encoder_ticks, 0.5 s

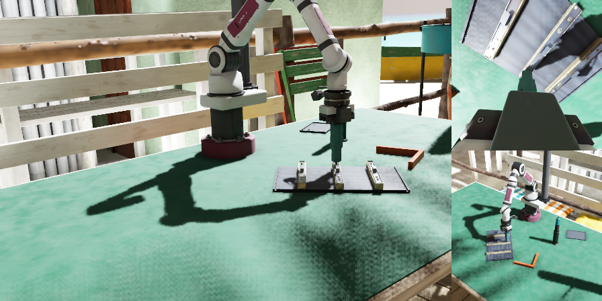R joints -10 38 110 -9 37 16, 379 68 44, 0 0 -100, -27 -96 0, 0. Camera 1165 -850 396, -78 56 -26, 60 80 -5
1934,2481,3296,1946,2467,2228,0

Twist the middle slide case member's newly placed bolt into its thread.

1933,2482,3294,1940,2469,1553,0
